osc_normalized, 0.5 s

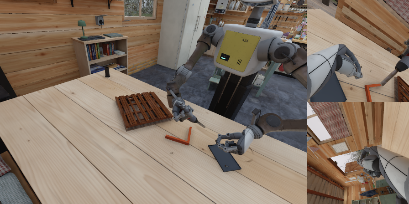R 723 225 311, -5 70 71, 84 42 -35, 0, tips 25 83 119, 25 83 98, 6 40 70, -12 35 65. L 602 318 125, 49 -74 -47, -74 -63 22, 0, tips 19 -45 123, 20 -57 123, 7 -48 68, -11 -46 61. Base. Camera 1104 475 605, -50 -65 -57, -83 55 9

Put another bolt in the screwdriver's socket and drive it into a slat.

[0.000, 0.000, 0.000, 0.000, 0.000, 0.000, 0.99, 0.000, 0.000, 0.000, 0.000, 0.000, 0.000, 0.000, 0.000, 0.000, 0.000, 0.000, 0.000, -0.083, -0.259, 0.013, 0.000, -0.012, 0.001, 1.00, 0.000, 0.000, 0.000, 0.000, 0.000, 0.000, 0.000, 0.000, 0.000, 0.000, 0.000, 0.000, 0.000, 0.000, 0.000]
